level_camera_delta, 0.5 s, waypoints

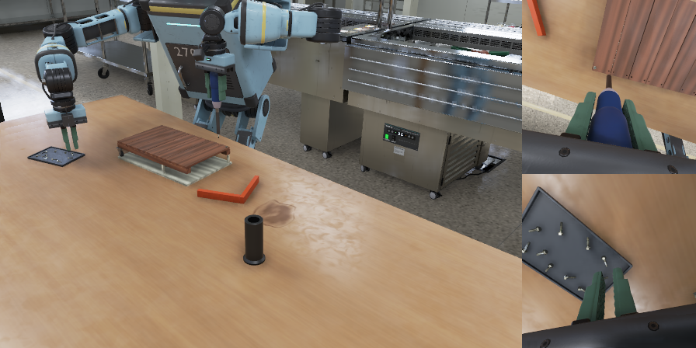R -595 578 1379, 0 100 0, 88 0 48, 12. L -131 405 1343, 0 100 0, -80 0 60, 34. Base. Camera 619, 0 44 90, 100 0 0

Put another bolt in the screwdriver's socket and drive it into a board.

R498517502500490500500 L500513496500500500486 B500500500
